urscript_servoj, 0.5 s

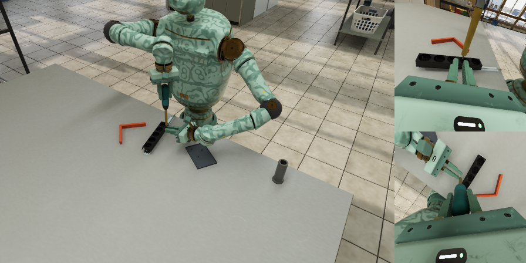R joints 116 -2 -90 88 139 -109 69, 422 90 255, 2 1 -100, 82 -57 1, 32. L joints 49 58 -71 106 158 -42 90, 424 102 78, 7 -97 -24, -100 -7 -1, 11. Torso joints 258. Base. Camera 1184 724 866, -66 -41 -63, -54 84 3
servoj([2.0298, -0.0399, -1.5748, 1.5305, 2.4269, -1.8962, 1.2087]) # right
rq_move(181) # right
servoj([0.8483, 1.0037, -1.2346, 1.8438, 2.7580, -0.7380, 1.5622]) # left
rq_move(229) # left
set_torso([0.258])
set_base([0.000, 0.000, 0.0000])

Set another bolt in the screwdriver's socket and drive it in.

servoj([1.9575, 0.1314, -1.5977, 1.7708, 2.3412, -1.8553, 1.2532]) # right
rq_move(204) # right
servoj([1.2270, 0.8334, -1.5500, 1.7911, 2.3028, -0.5880, 2.0751]) # left
rq_move(254) # left
set_base([0.000, 0.000, -0.0001])
